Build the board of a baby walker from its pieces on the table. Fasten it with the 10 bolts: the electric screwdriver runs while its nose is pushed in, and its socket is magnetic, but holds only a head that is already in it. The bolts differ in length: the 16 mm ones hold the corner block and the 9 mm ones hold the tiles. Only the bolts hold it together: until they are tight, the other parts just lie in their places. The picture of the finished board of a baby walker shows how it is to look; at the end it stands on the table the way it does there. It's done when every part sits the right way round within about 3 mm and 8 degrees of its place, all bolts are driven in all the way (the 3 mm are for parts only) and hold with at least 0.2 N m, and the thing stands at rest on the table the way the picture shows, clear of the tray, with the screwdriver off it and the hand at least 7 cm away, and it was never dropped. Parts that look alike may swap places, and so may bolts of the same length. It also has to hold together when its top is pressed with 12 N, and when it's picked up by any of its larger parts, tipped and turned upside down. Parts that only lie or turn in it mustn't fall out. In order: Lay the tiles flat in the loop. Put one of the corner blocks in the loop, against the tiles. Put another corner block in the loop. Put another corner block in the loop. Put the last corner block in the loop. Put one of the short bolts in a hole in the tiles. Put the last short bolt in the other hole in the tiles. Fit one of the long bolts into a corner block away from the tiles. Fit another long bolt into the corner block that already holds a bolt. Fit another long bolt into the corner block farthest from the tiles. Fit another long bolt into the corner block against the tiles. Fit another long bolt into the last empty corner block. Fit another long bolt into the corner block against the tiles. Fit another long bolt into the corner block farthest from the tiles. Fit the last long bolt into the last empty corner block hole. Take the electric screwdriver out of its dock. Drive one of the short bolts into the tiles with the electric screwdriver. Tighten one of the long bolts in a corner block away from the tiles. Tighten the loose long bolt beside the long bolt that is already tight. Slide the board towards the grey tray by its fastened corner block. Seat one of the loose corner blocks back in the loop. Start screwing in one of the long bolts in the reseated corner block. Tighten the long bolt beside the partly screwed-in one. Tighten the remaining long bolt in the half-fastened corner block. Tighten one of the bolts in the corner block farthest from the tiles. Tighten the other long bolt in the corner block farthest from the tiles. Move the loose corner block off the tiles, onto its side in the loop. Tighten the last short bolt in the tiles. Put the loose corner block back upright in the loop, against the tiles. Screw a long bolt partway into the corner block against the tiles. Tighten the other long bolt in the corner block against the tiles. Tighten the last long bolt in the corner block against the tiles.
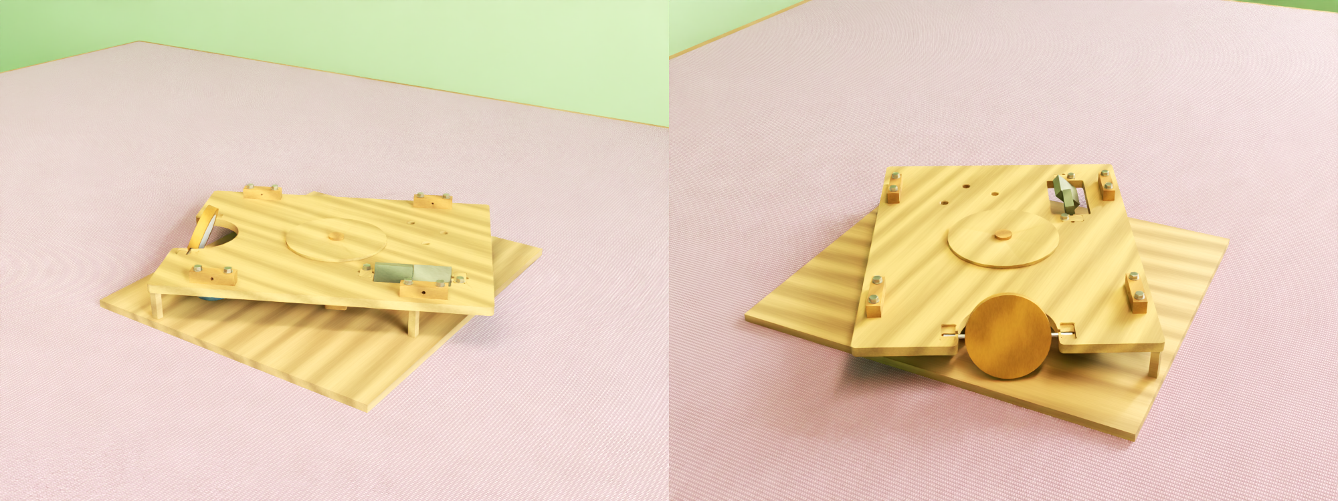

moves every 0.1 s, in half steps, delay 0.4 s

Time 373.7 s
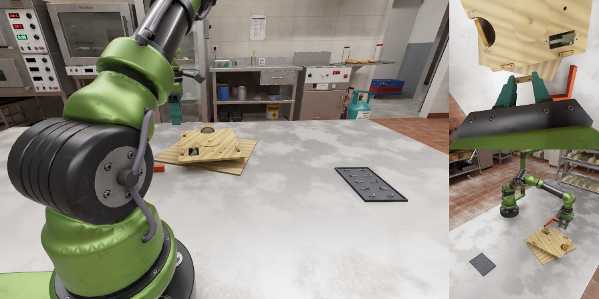C526 R457558417500600499510499401034e483480347

R593532531500498500500
R585536523500498500500
R570534518
R550526510
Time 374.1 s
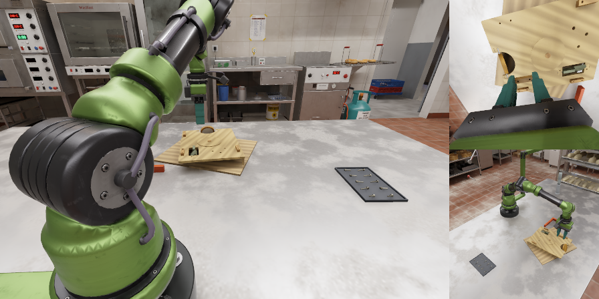C526 R475561426500600499511499401034e488488351

R534518507
R517508505
R506502503
hold
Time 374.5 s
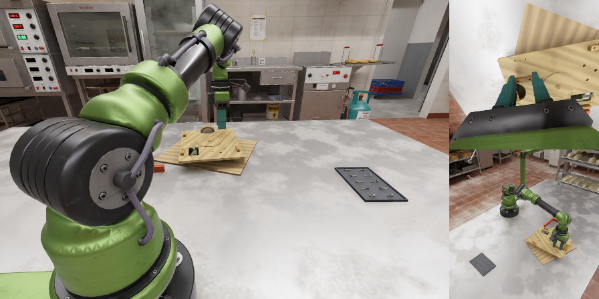C526 R493568432500600499513499401034e492498355

hold
hold
hold
hold
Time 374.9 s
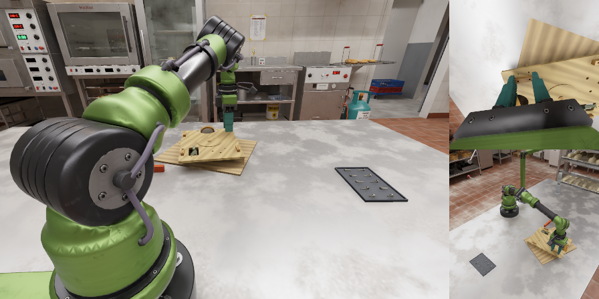C526 R498570433500600500513500401034e493501356

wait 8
R503502500
R507506501
R507510501
R506512500
R503512500
R503510500
R500508500
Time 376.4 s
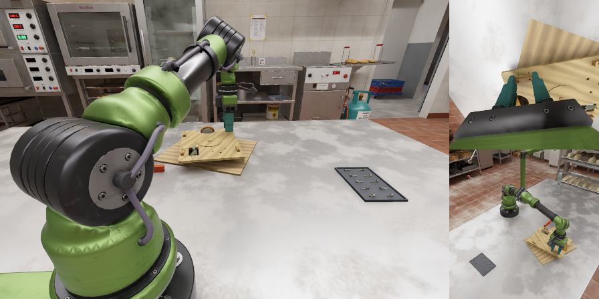C526 R498571433500600500513500401034e493501356

R500506500
R500500500
hold
hold
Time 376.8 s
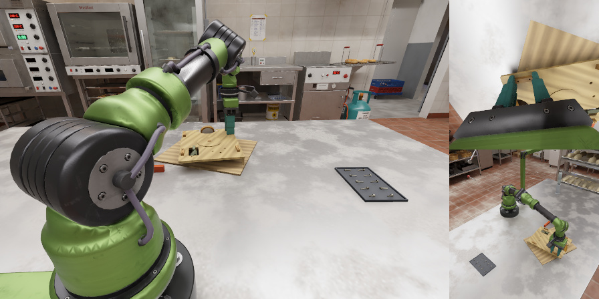C526 R499573433500600500513500401034e493503356

hold
hold
hold
hold
R500500500500500500510
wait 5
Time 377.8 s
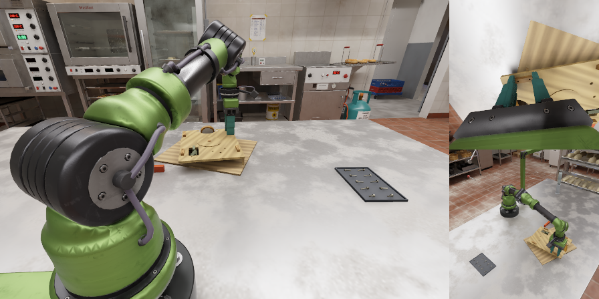C526 R499573433500600500513500401034e493503356

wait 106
R500498500
R500494500
R503486500
R510474495
R521466489501504499540
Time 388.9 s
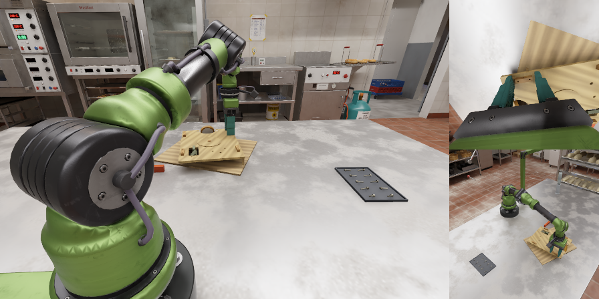C526 R499573433500600500513500401044e493503356

R542466481501508499540
R561472474500512500540
R576478467499514501540
R582482458499516501540
